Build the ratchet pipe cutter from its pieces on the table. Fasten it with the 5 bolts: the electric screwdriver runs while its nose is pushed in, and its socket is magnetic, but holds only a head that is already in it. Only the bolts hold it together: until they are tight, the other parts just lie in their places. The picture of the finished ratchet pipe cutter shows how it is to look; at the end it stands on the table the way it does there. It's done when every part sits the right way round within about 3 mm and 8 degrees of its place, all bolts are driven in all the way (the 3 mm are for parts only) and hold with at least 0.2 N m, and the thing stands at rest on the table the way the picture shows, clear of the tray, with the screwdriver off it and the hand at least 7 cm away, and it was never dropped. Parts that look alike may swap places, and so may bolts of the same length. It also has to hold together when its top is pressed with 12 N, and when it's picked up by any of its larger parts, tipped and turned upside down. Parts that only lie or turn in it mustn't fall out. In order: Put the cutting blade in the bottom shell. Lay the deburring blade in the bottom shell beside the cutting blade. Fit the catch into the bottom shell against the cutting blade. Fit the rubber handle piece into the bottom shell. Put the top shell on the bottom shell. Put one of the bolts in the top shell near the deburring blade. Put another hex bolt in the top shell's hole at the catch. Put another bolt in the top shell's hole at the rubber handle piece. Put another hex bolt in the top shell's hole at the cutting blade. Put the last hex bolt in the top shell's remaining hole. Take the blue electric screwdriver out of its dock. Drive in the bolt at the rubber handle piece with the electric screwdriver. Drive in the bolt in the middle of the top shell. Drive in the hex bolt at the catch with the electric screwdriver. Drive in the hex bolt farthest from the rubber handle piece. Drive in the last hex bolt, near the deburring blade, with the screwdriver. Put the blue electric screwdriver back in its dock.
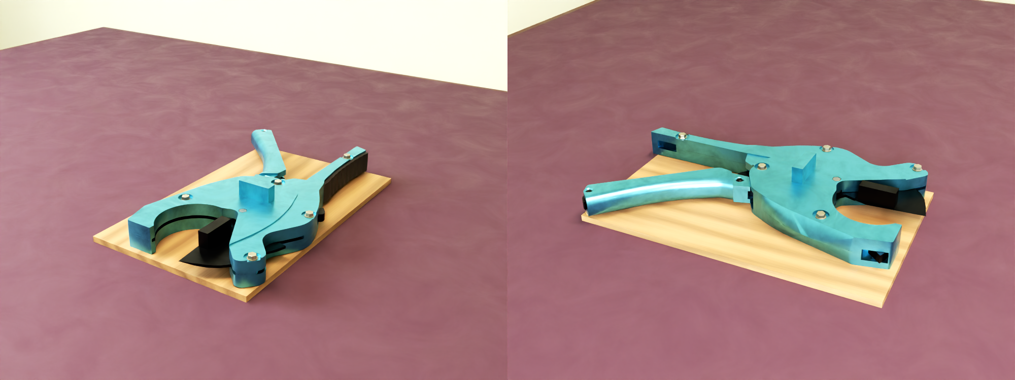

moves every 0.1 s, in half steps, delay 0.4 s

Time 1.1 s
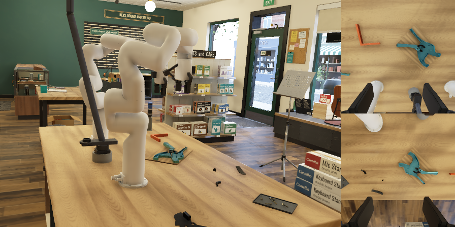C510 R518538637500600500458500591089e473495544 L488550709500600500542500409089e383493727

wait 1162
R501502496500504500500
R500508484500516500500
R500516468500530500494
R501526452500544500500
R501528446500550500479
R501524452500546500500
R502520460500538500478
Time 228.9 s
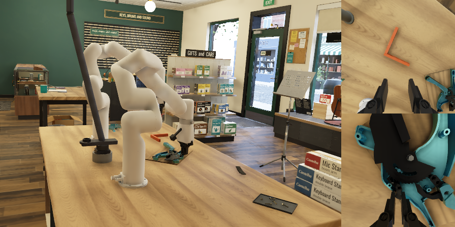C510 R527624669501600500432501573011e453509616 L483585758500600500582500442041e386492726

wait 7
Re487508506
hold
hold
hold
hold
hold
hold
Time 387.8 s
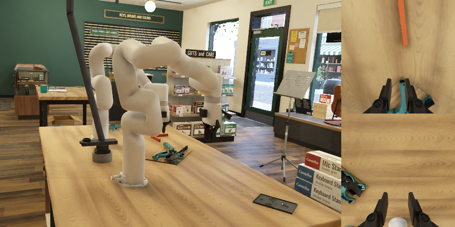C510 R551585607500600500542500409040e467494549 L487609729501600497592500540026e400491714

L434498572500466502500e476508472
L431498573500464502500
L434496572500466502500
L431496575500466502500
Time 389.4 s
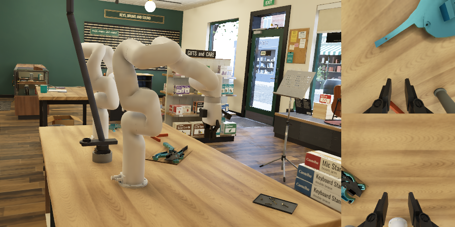C510 R551585607500600500542500409040e467494549 L429606790502600494514505599026e392492708

L432496571500466502500
L434504570500466502500
L446524555500472502500
L463542537500482502500
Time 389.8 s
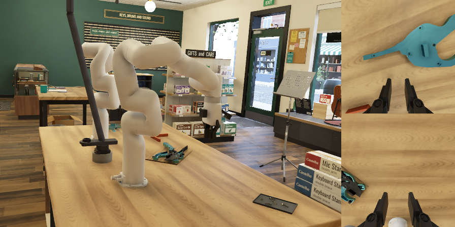C510 R551585607500600500542500409040e467494549 L412604808502600493484507598026e396491721

L481548520500490502500
L497540506
L502524500
hold
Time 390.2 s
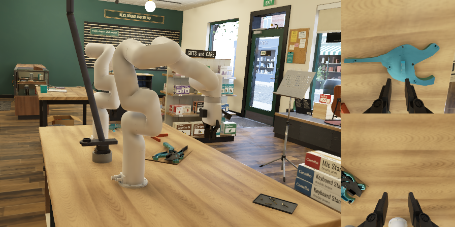C510 R551585607500600500542500409040e467494549 L400609820502600493464508593026e400492734

L502498500
hold
hold
hold
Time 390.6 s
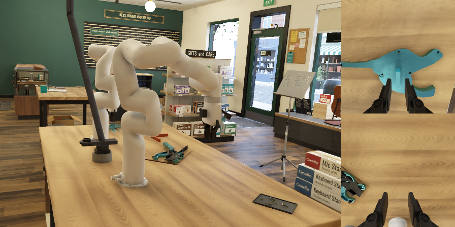C510 R551585607500600500542500409040e467494549 L399615821502600493462508592027e401493739

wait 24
L500502500500500500503
L500512500
L498522498500500500495
L499530496
L500530498502500500490
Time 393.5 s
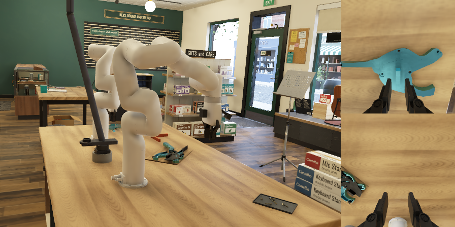C510 R551585607500600500542500409040e467494549 L399615821502600493463507592026e401493738

L501528496
L498524500
L498516498
L500504500500502500500
